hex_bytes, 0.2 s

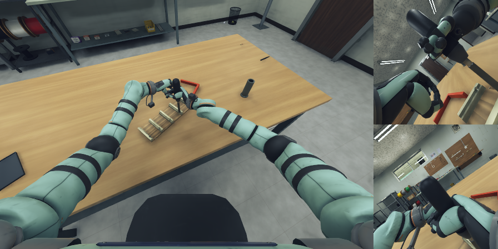R -93 418 450, -99 12 3, 3 0 100, 0, tips 12 35 100, 18 33 101, 3 25 97. L -67 477 537, 50 78 37, -68 62 -39, 0, tips 15 -35 90, 16 -44 91, 5 -36 58. Base. Head 0 48. Camera 578, 0 83 55, 100 0 0

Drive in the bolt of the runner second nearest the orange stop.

7EB77B8337E479F701FFF800800800800800800800800800800800800800800800FFF800800800800800800800800800800800800800800
